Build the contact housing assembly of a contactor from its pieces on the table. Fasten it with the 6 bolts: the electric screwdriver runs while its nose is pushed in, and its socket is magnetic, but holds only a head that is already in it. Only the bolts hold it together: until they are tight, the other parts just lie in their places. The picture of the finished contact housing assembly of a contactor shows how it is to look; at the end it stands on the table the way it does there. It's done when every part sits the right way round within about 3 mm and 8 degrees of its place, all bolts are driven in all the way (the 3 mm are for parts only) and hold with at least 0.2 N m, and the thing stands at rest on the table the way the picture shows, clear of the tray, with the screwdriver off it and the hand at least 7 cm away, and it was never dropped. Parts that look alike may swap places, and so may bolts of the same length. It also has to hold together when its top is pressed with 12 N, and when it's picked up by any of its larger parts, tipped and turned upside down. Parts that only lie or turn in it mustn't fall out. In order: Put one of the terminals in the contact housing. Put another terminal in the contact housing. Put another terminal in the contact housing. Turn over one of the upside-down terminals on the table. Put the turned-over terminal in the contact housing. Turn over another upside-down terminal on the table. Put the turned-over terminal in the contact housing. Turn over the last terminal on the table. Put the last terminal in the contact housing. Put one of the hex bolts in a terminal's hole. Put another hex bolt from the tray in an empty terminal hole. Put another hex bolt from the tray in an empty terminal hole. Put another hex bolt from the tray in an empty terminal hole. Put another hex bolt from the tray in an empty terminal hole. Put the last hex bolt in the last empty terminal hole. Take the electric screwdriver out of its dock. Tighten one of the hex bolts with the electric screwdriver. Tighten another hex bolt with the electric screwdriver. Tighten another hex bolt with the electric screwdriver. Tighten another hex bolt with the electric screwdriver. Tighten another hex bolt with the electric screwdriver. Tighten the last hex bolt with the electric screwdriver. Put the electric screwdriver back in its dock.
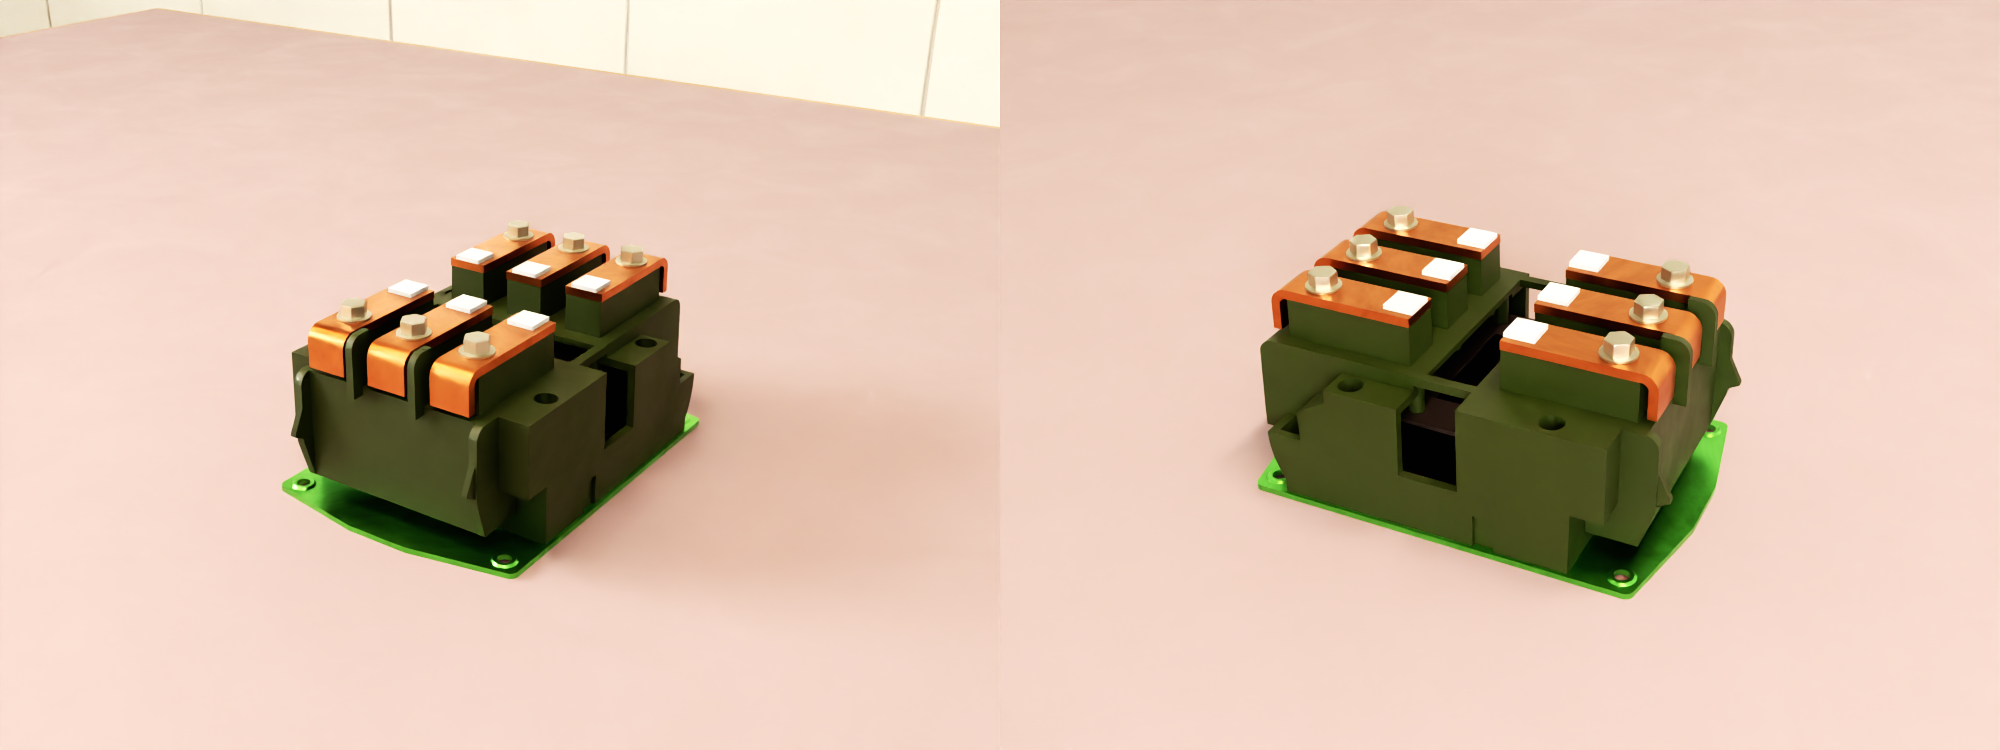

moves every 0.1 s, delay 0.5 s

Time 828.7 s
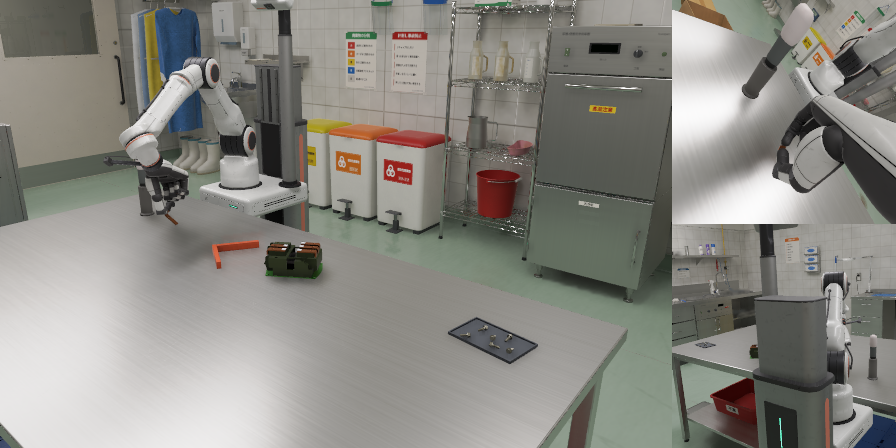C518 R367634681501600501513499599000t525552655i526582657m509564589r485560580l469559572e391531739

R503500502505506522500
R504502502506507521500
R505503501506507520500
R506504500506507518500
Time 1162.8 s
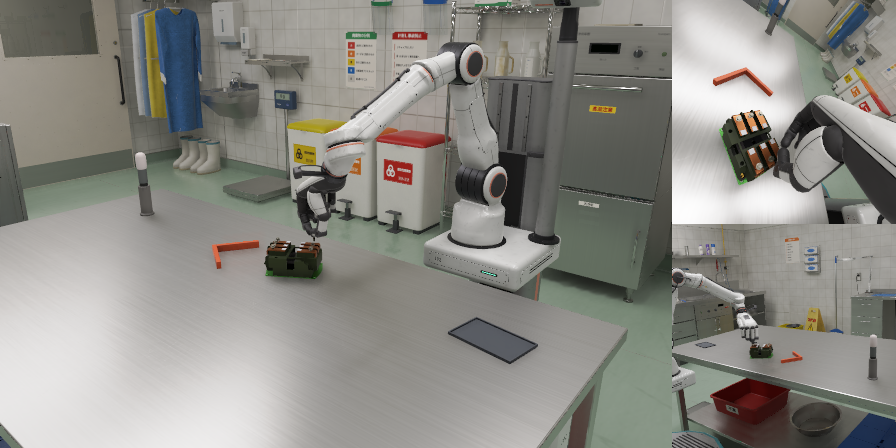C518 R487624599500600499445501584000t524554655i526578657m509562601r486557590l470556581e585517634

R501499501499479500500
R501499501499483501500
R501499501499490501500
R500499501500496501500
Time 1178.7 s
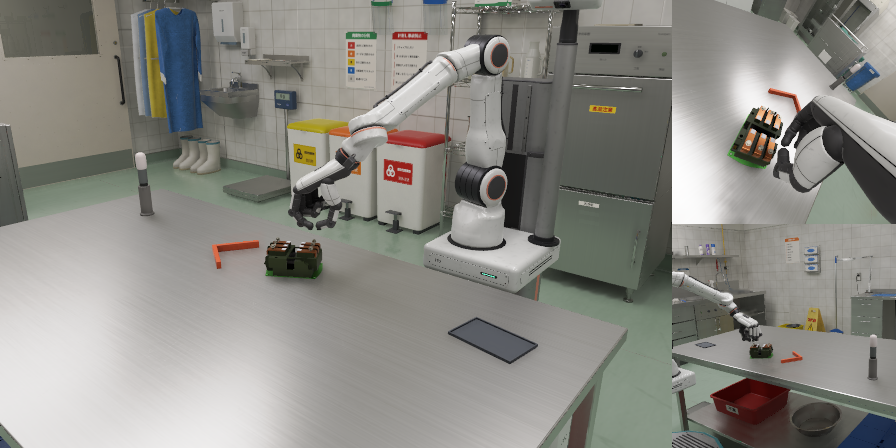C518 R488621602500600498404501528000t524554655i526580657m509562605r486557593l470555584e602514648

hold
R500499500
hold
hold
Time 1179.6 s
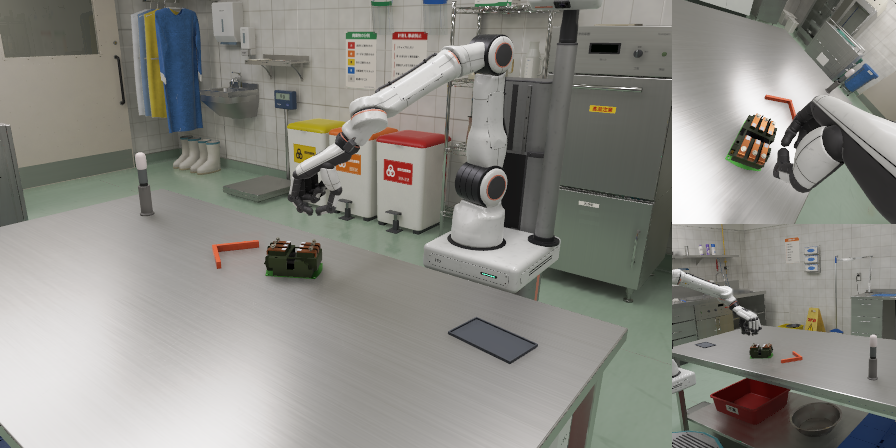C518 R488611602500600498404501528000t524554655i526580657m509562605r486557593l470555584e605514650

B501442500
R500499501 B500442500
B500447500
B500456500
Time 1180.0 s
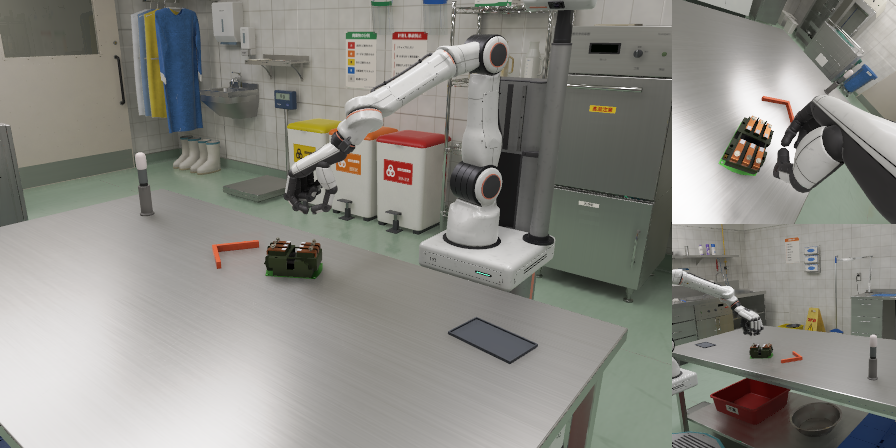C518 R484611606499600498404500528000t524554655i526580657m509562605r486557593l470555584e600514655

B501468500
B501483499
hold
hold
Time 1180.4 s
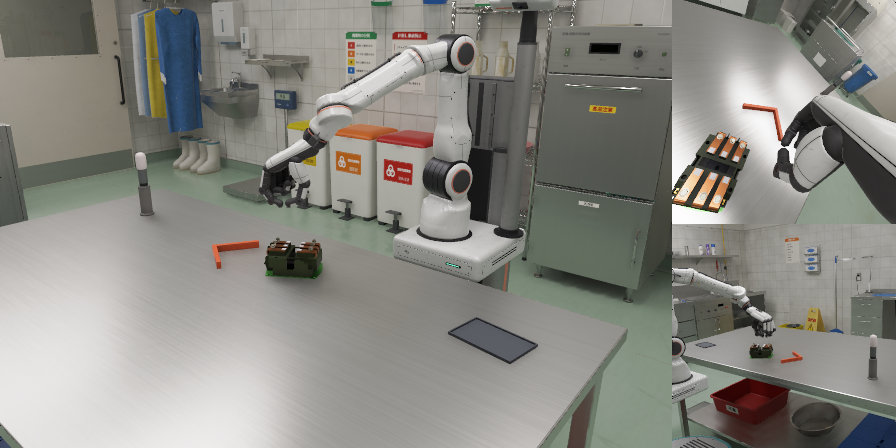C518 R462611623500600498404501528000t524554655i526580657m509562605r486557593l470555585e577514673

hold
hold
hold
hold
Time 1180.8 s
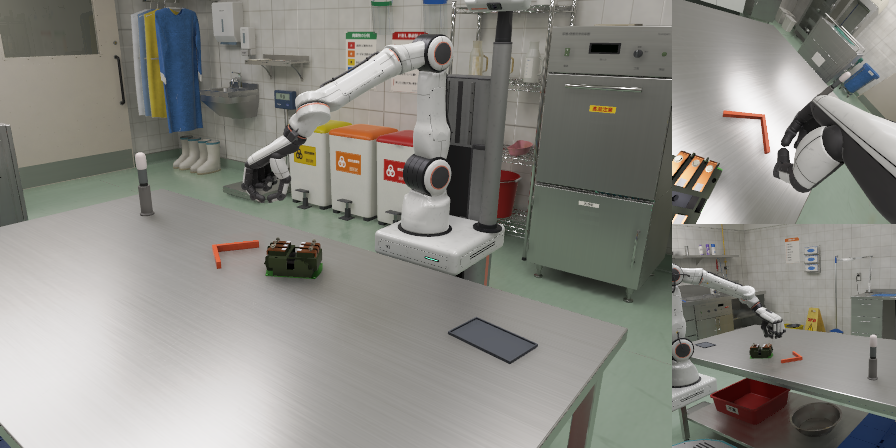C518 R453611631500600497404501529000t524554655i526580657m509562605r486557593l470555585e570514679

hold
hold
hold
hold
hold
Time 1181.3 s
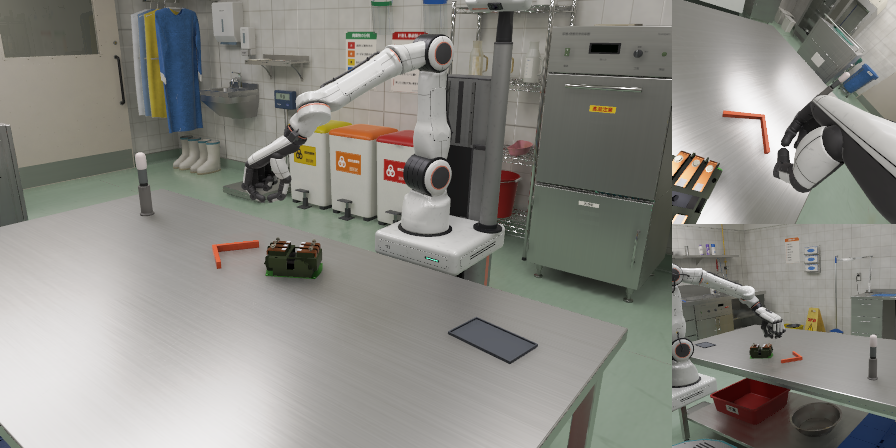C518 R454611630500600498404501529000t524554655i526580657m509562605r486557593l470555585e570514679

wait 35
Rt501500500
Rt514506503i500504499m500502506r500500502
Rt544523499i501516498m499509520r499503513l499501505
Rt562545486i502528497m497532541r497513531l495508517
Rt554561467i505523495m497543542r496536544l490521532
Rt527559459i504519495m499539528r497545538l488534537
Rt507538469i504508495m501522511r498540525l490528524
Rt496519485i502505497m501516505l493521512
Rt495508495r500509504l497510503
Rt496503500r500503501l498506502
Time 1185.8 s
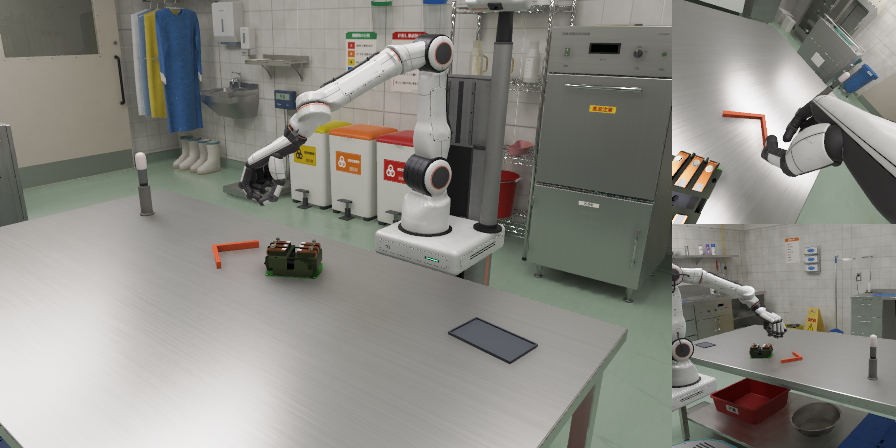C518 R454611630500600498404501529000t579584651i527601655m507580637r483563616l466559596e570514679

Rt498502500
hold
hold
hold
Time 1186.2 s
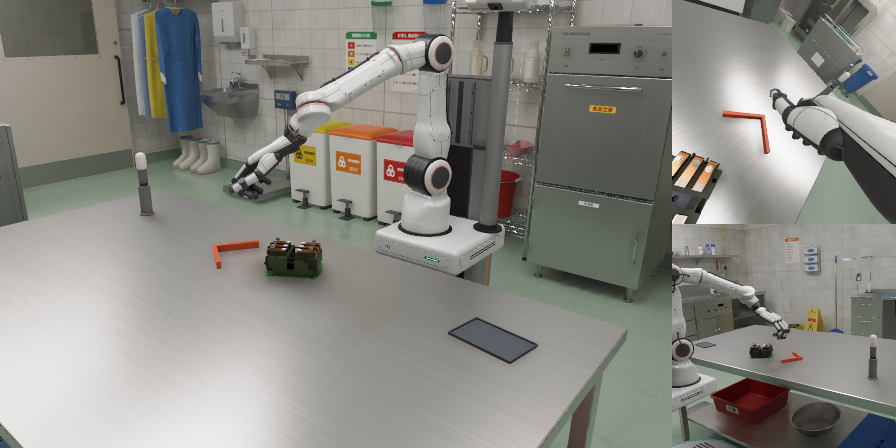C518 R454611630500600498404501529000t595633614i532613649m507615657r481609650l457593628e570514679

hold
hold
hold
hold
hold
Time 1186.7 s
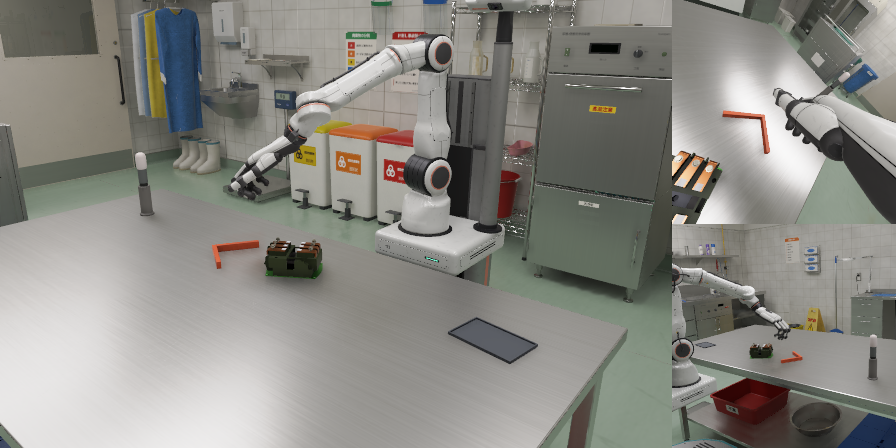C518 R454611630500600498404501529000t592636614i532614649m507619658r481611650l455597629e570514679

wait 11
R503498501
R505496503499500501500
R508493505
R510489507498500502500
R512482512497501503500
R511474519495503503500
R501467525491507503500
R488462529489510502500
R475464528489510501500
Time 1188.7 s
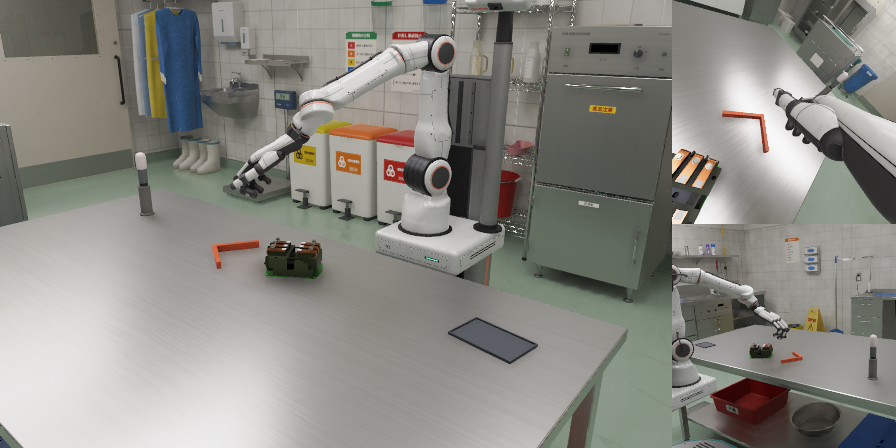C518 R456609632499600497404500529000t592636614i532614649m507619658r481611650l455597629e576514682

R465468527489509500500
R460474525489508500500
R459477524490508500500
R457478523490507501500
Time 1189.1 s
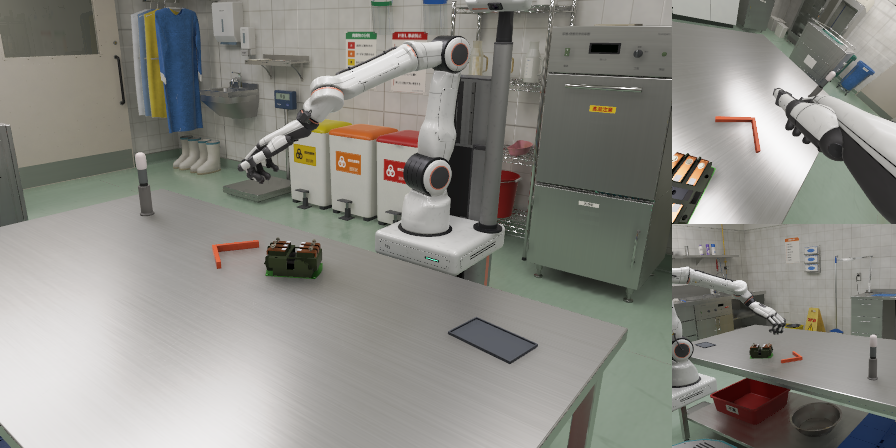C518 R459599639493599488406498534000t592636614i532614649m507619658r481611650l455597629e585515686

R455480522490506502500
R454482521489505503500
R454484520489504504500
R453486521489503505500
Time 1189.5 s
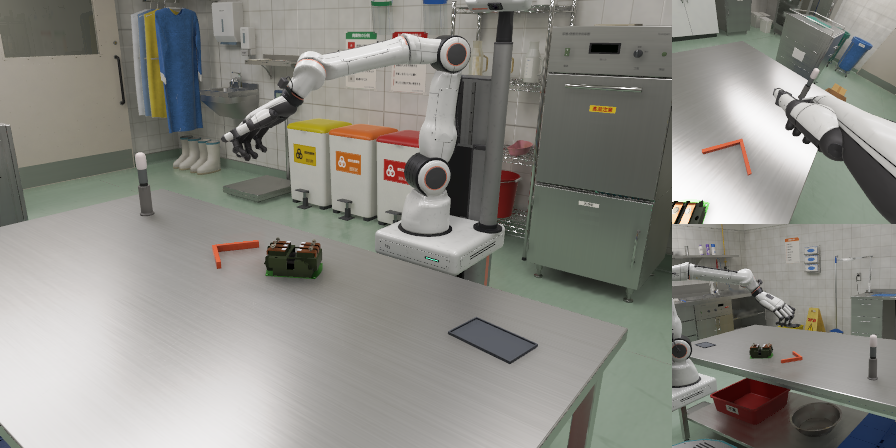C518 R445585649491595472411505546000t592636614i532614649m507619658r481611650l455597629e582514682

R454487520489502506500
R454488521489501507500
R454488521489501508500
R454489520489501508500
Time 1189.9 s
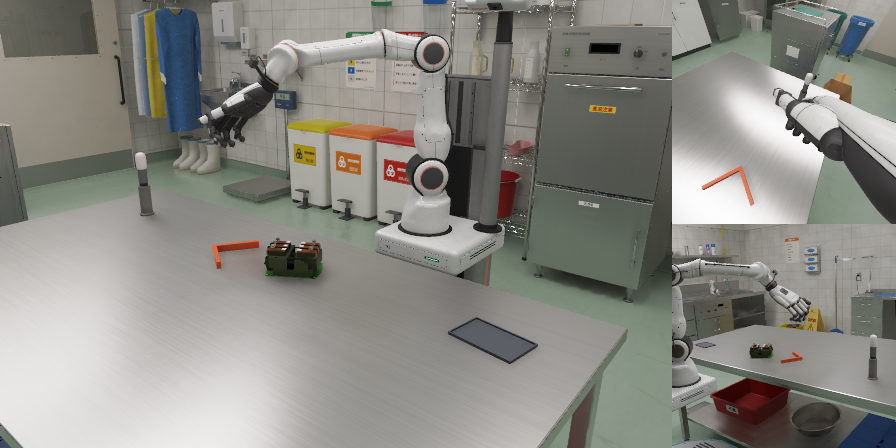C518 R422574659487589456415513552000t592636614i532614649m507619658r481611650l455597629e562514679

R454490521488501509500
R454491523488500510500
R454492523488500512500
R454493523488500513500
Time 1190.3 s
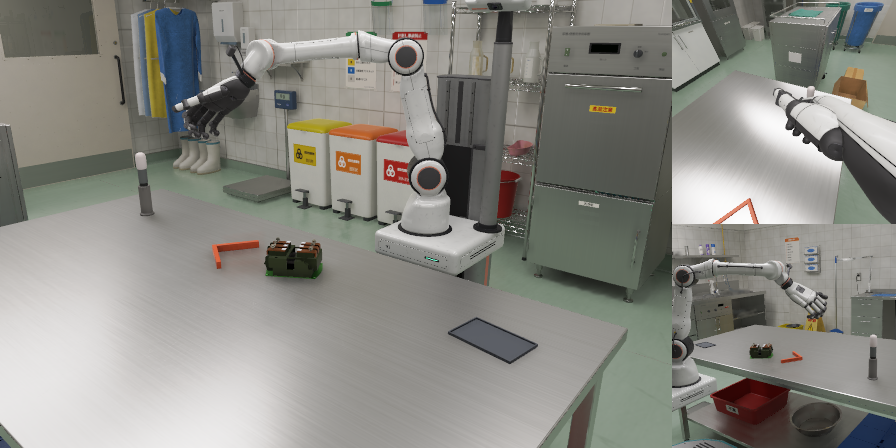C518 R404569666482581444415516550000t592636614i532614649m507619658r481611650l455597629e550516681

R453495524487500514500
R455497525487501515500
R456499526486502516500
R456502527486502518500
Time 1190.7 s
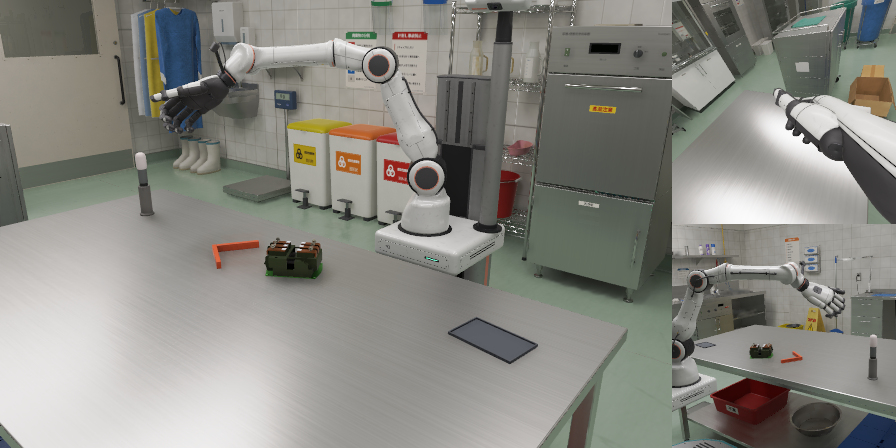C518 R381563676473566430412514546000t592636614i532614649m507619658r481611650l455597629e528525689

R459507528486502519500
R463511527486504518500
R468514526487505517500
R473519523487506516500
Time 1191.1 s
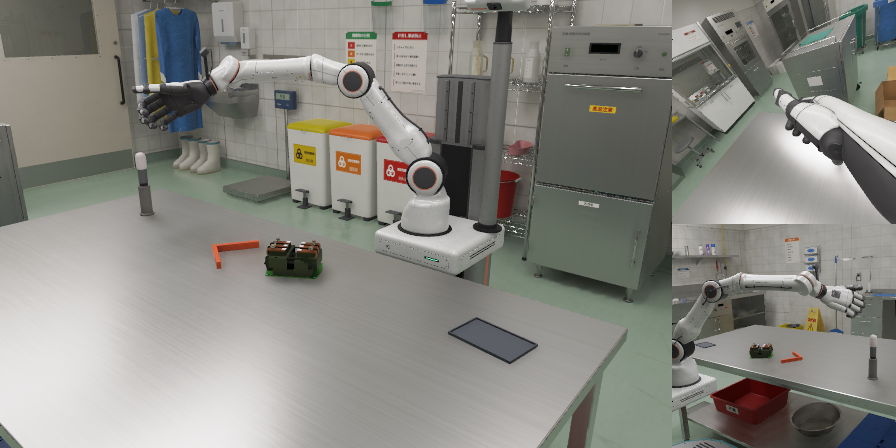C518 R360560686464547419410504543000t592636614i532614649m507619658r481611650l455597629e511540698

R477529524487507514500
R481534522487507512500
R486542518488507507500
R491548513489507502500
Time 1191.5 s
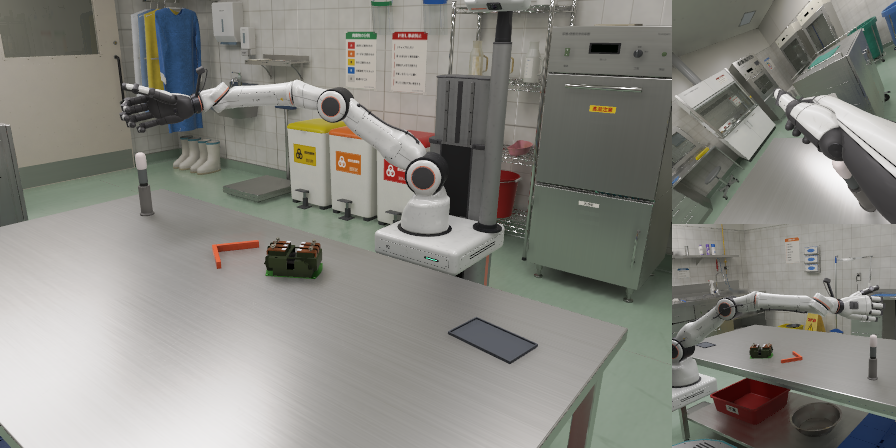C518 R342562698454521414411490545000t592636614i532614649m507619658r481611650l455597629e497561706

R495546508491505499500
R497542503494503497500
R499531500496502497500
R501521498498501497500
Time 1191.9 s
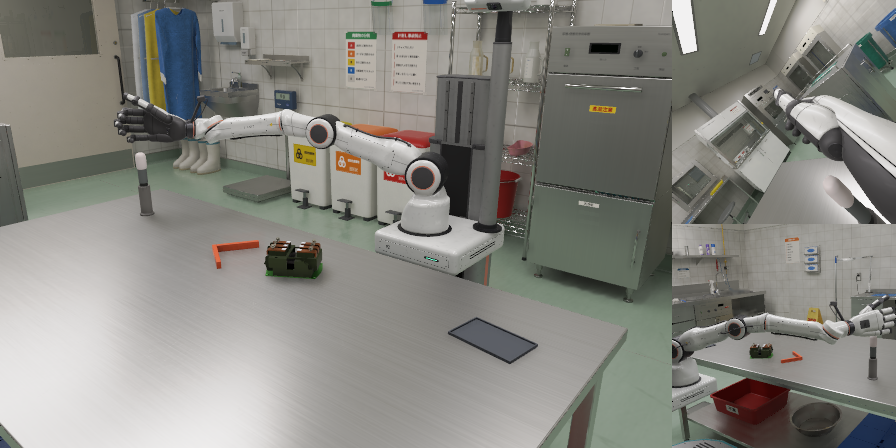C518 R333574709446498416418481554000t592636614i532614649m507619658r481611650l455597629e490582709

R502512498499500498500
R502508499499500498500
hold
hold
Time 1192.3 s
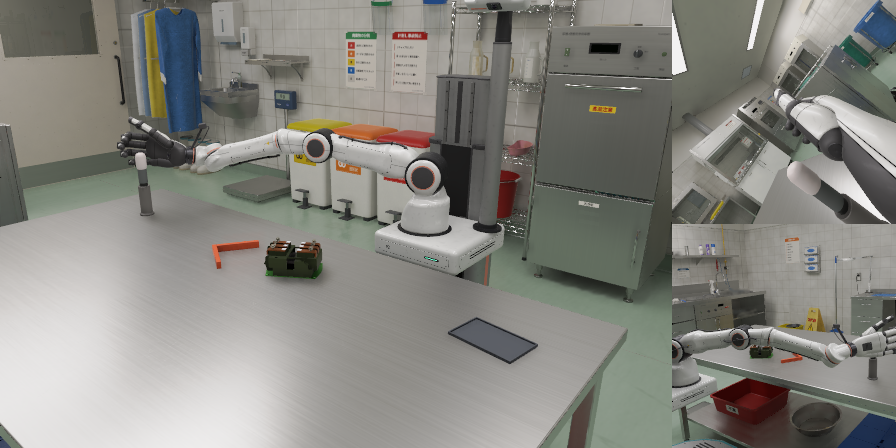C518 R330590713441490420421487560000t592636614i532614649m507619658r481611650l455597629e489587709

R501498499
hold
hold
hold
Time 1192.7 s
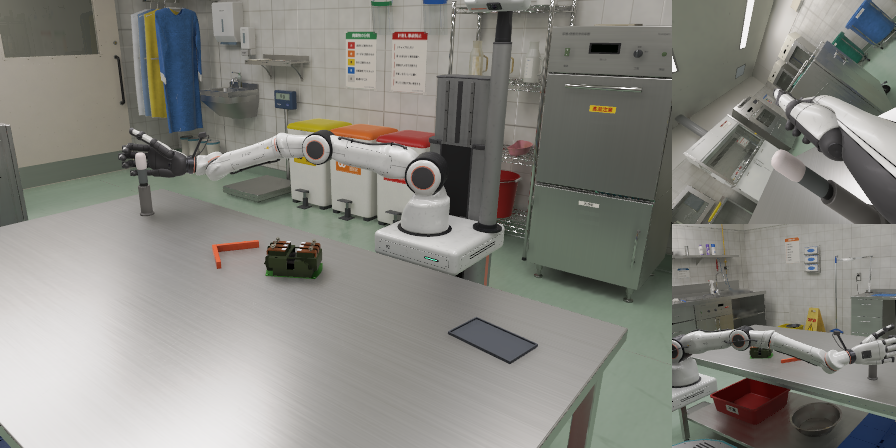C518 R330598713439490421421492561000t592636614i532614649m507619658r481611650l455597629e489587709

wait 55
R501499496
R500499491
R499498485501500501500
R499499481
R499499477
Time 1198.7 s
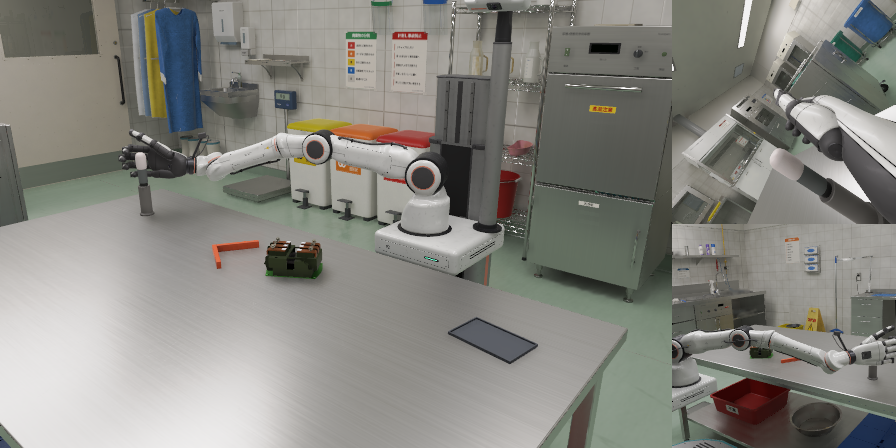C518 R330598713439491421421492561000t592636614i532614649m507619658r481611650l455597629e489587709

R498498476
R498497478
R499499483
R500498488
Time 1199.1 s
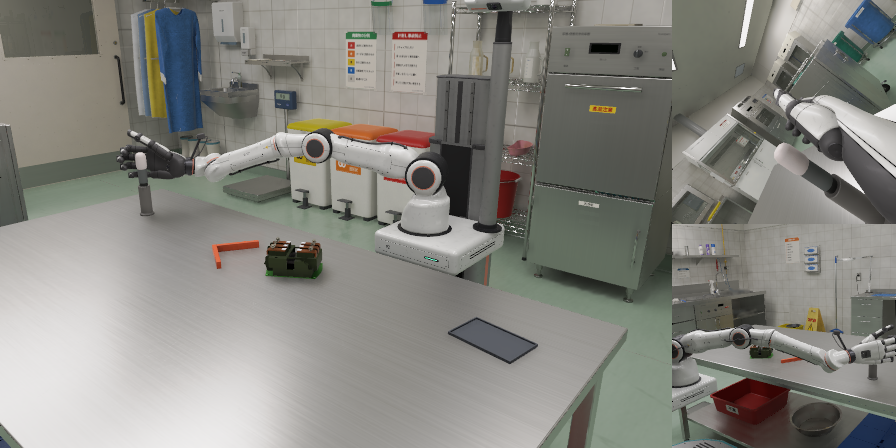C518 R329598707439491421421491561000t592636614i532614649m507619658r481611650l455597629e489585706

R500498490
R500498492
R500498495
R501498497
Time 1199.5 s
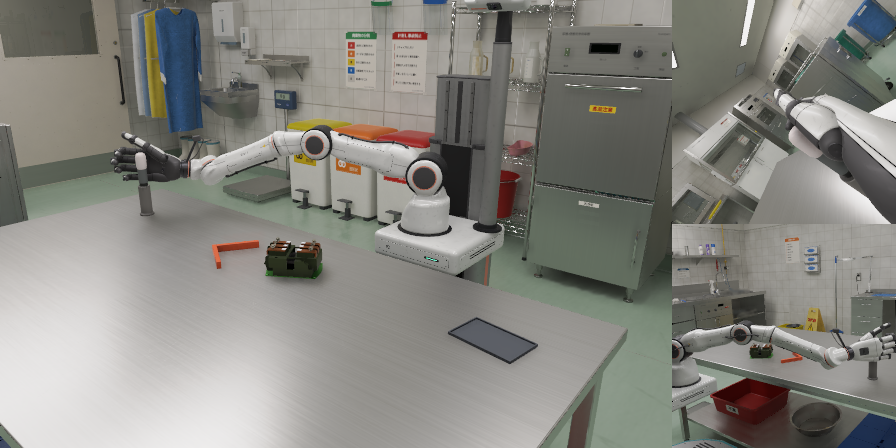C518 R328598699439491421421491561000t592636614i532614649m507619658r481611650l455597629e488583703

hold
Ri500485493m500484491r501485492l501488493
Ri500482490m500480489r501481489l502485491
Ri499482489m500481488r501482488l502486490
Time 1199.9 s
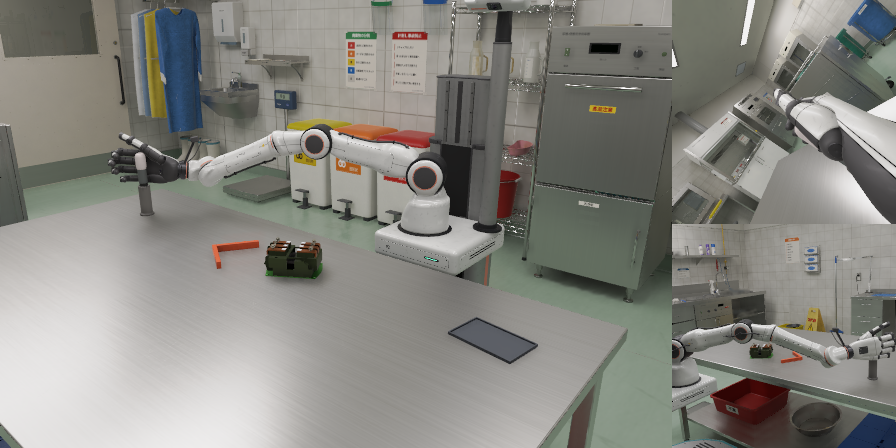C518 R328598695439491421421491561000t592636614i532614649m507619658r481611650l455597629e488581701

Ri499485487m500483486r501485486l502488489
Ri499487487m500486485r500486486l501490488
Ri500489486m500487485r500488485l501491488
Ri500491486m500490484r500490485l500493487
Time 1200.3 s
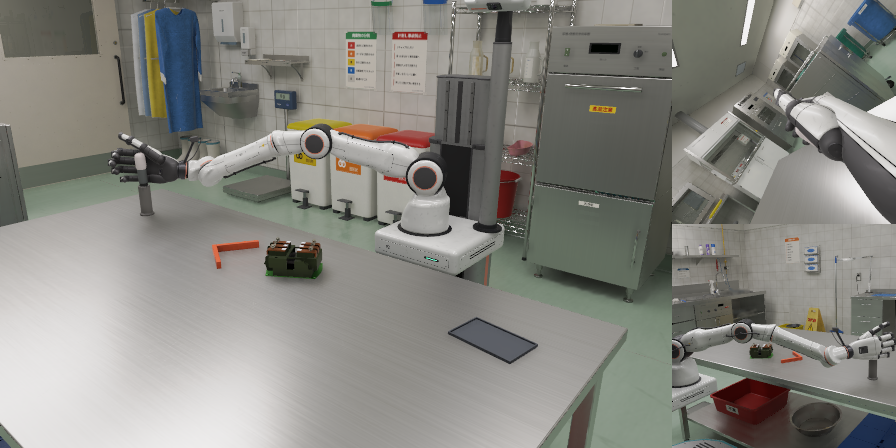C518 R328598695439491421421491561000t592636614i532601642m507605651r482598643l456587623e488581700

Ri500492485m500490484r500492484l500494487
Ri500491485m500490483r500491484l500494487
Ri500492485m500490483r500492483l501495487
Ri501493485m500492482r500493483l500501502
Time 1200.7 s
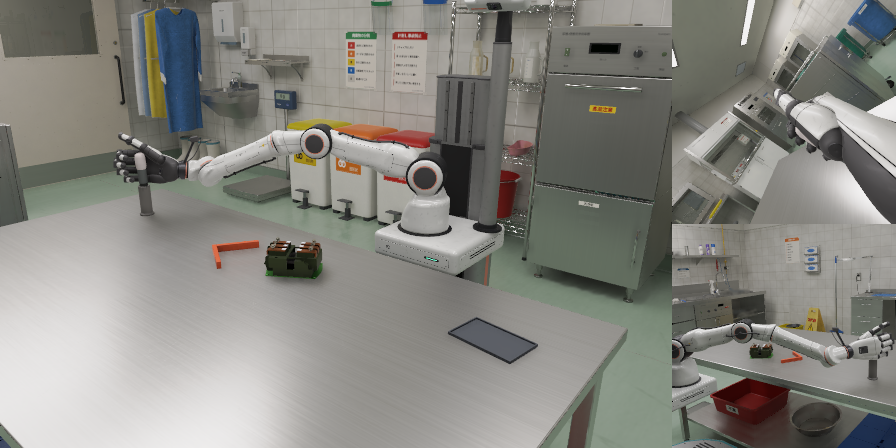C518 R328598695439491421421491561000t592636614i531584626m507586632r482580626l458573609e488581700

Ri500500501m500500501r500500501l501500500
Ri500500499m500500501r500500501
Ri500500499m500501500r500501500l500500499
Ri500500499m500500499r500500499
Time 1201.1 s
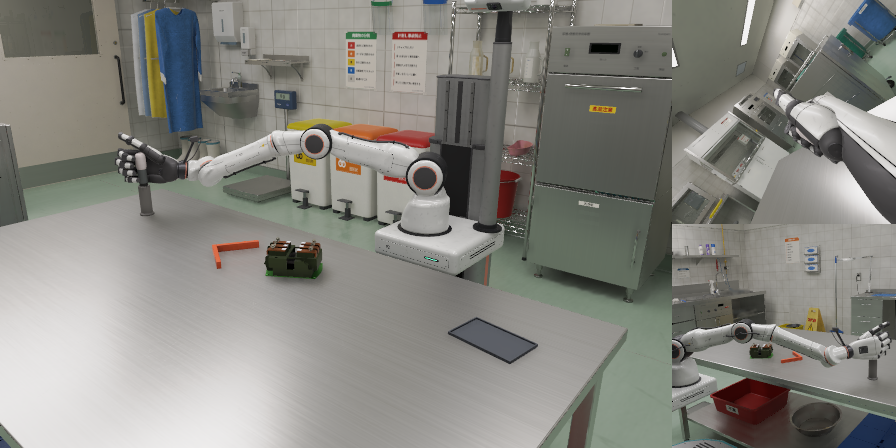C518 R327597694440490421421491561000t592636613i532573607m507573611r483569605l459566594e488582700

Ri500500498m500500499r500500499
Rm500500499r500500499
Rm500499497
R502498501i500499498r500500498
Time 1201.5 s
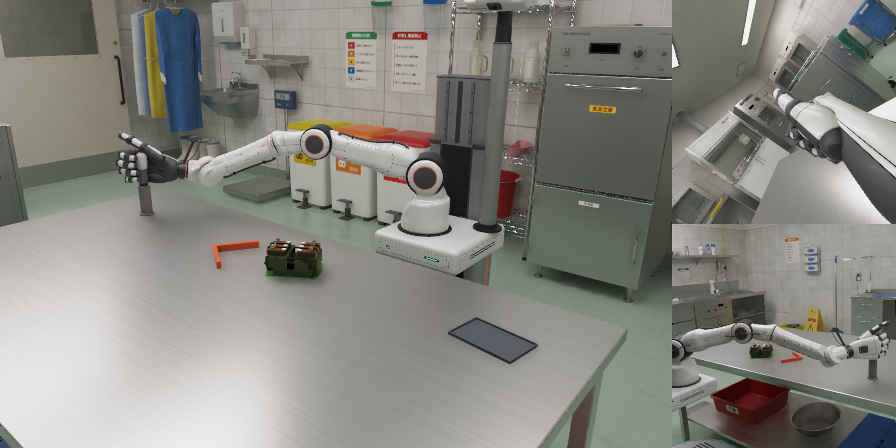C518 R327597694440491421421491561000t593635613i532571605m507571606r483567600l459566595e488582700

R502496501m500500497r500500498
R502492501m500500497
R502488501i500499497r500500498
R502482500
R501477499m500500497r500500498l500500499
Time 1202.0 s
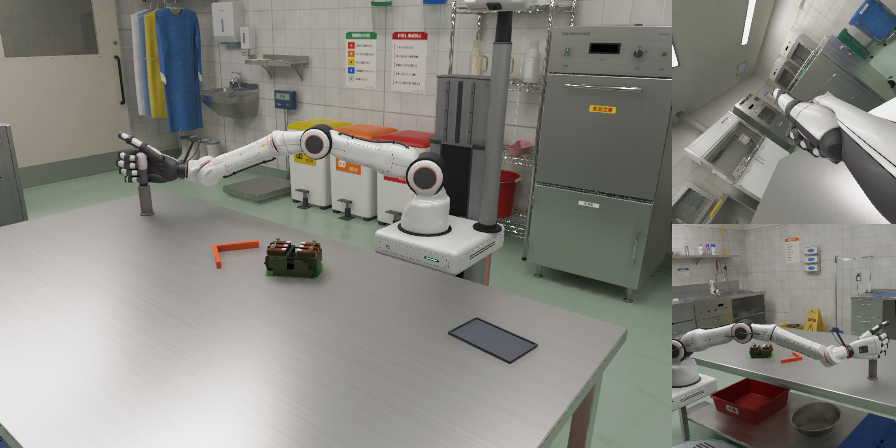C518 R327597694440491421421491561000t593635613i532571605m507570604r483567599l459567596e488581700

R501470499
R502464499r500500498
R502462500m500500497l500500499
R502463500r500500498
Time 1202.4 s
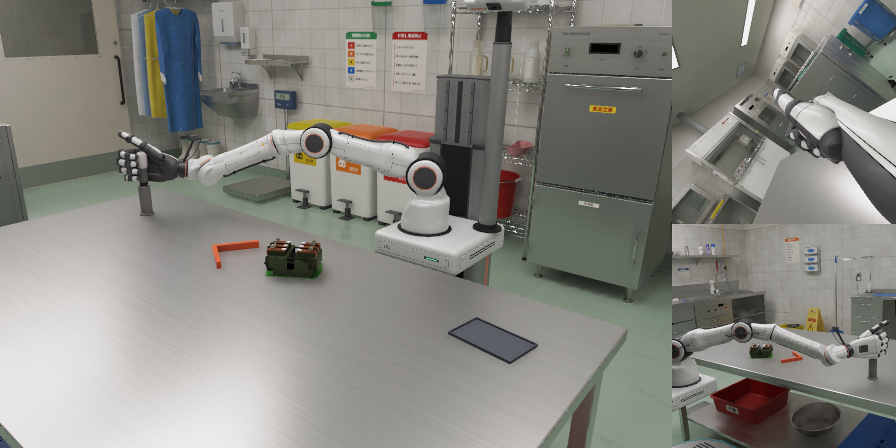C518 R328595695440490421421491561000t593635613i532570604m507570602r483566598l459567595e488580700

R502468501
R502473501m500500497
R502485500r500500498
R502493500501500500500l500500499
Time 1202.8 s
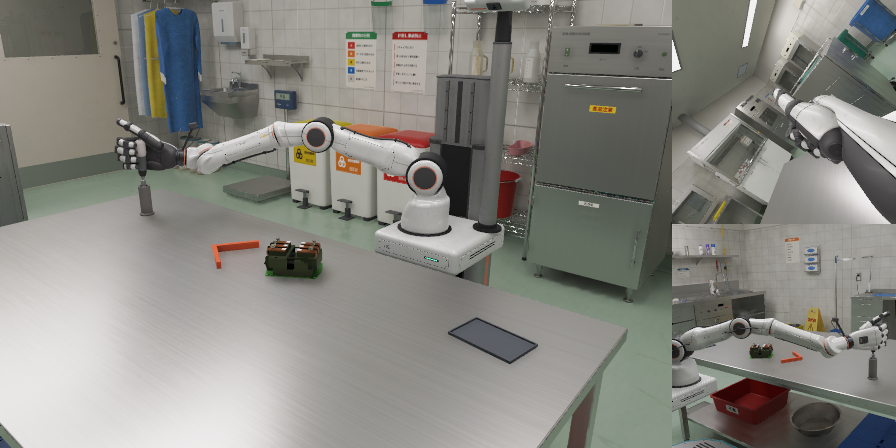C518 R328582694440490421421491561000t593635613i532570604m507569602r483566597l459567595e490573700

R501498500
Rm500500497r500500498
hold
hold
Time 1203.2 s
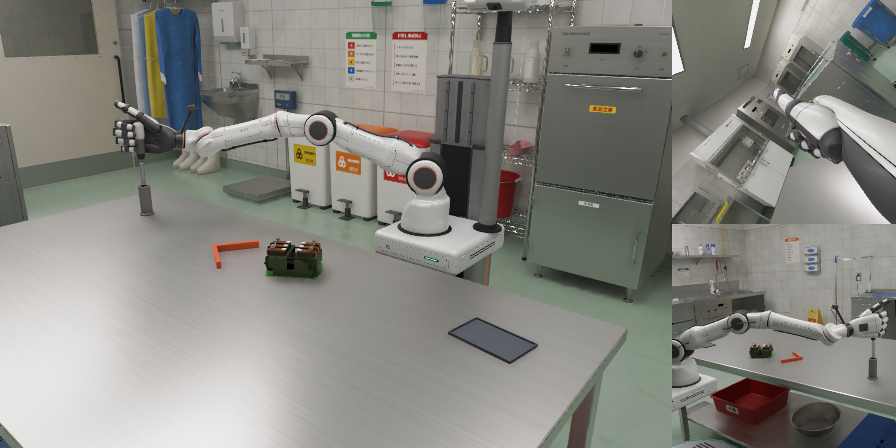C518 R328571695440490421421491561000t593635613i532570603m507569601r483566597l459566594e491570700

hold
hold
hold
hold
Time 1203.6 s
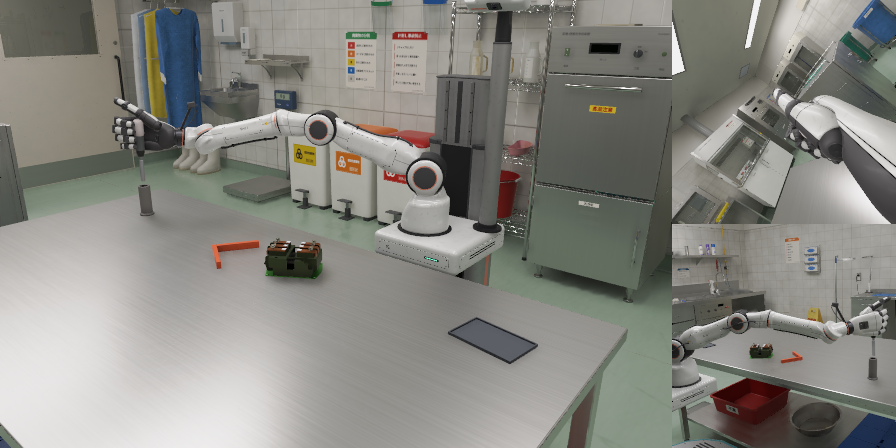C518 R327570695440490421421491561000t593635613i532570603m507569601r483565596l459566594e491570700

hold
hold
hold
hold
hold
hold
R502498500501500499500
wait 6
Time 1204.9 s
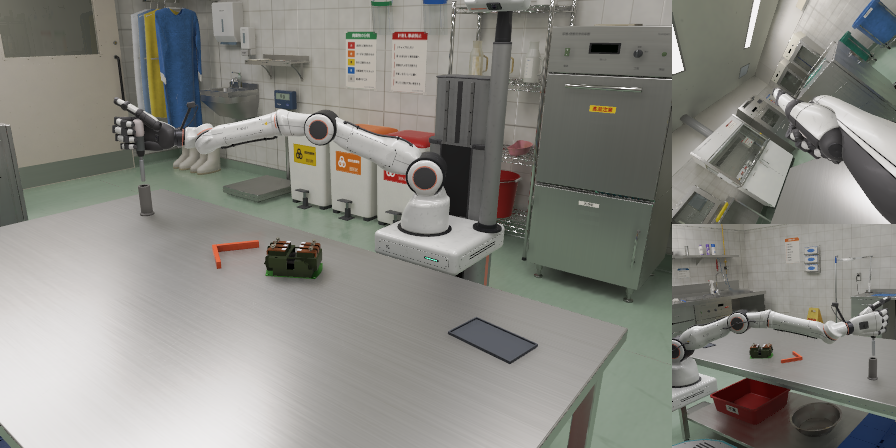C518 R328569695440491421421491561000t593635613i532570603m507569601r483565596l459566594e491570700

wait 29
R502496499
R502495500
R504492500500499500500
R506491500499498500500
R510488499497497501500
R514486499494495501500
R522484498489491501500
R531485497485488501500
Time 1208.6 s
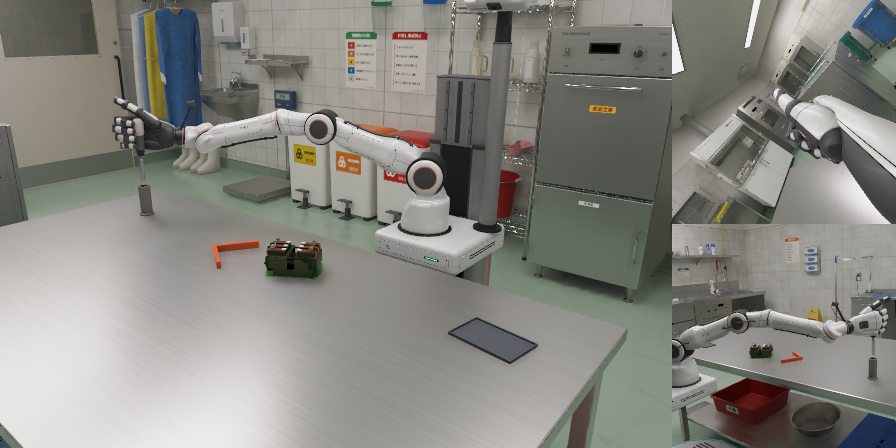C518 R328569695440491421421491561000t593635613i532570603m507569601r483565596l459566594e492569700

R536487496482485501500
R539489495480484501500r500500498
R539492495480483500500
R538493495481483499500
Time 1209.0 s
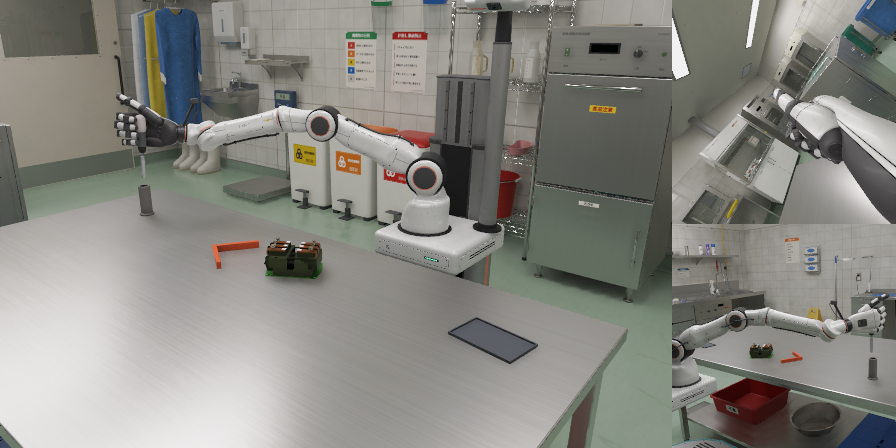C518 R331564694443485419419494558000t593635613i532570603m507569601r483565596l459566594e493567700

R536495495482483498500
R533498494483484498500l500500499
R526500495488488498500
R518502497492491499500
